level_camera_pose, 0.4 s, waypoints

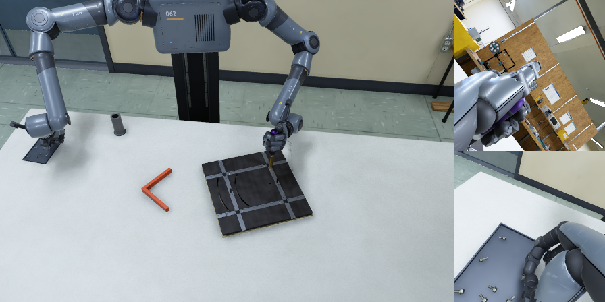R -682 1056 1023, -31 95 -8, 19 14 97, 0, tips 17 39 107, 24 51 109, 6 44 68, -13 42 60. L 105 890 908, -92 -24 -32, -37 18 91, 0, tips 70 -94 79, 25 -47 84, 6 -36 73, -13 -37 72. Base. Camera 1087, 0 73 69, 100 0 0
R330764506469595492519514597000t500500500i500500500m500500500r500500500 L526722477408476468463518591000t500500500i500500500m500500500r500500500 B500500500

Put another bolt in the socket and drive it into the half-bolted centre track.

R345762502455589507556523580000t501502499i500497498 L522714477408477469465518592000t497498500i500500498m500499496r500499497
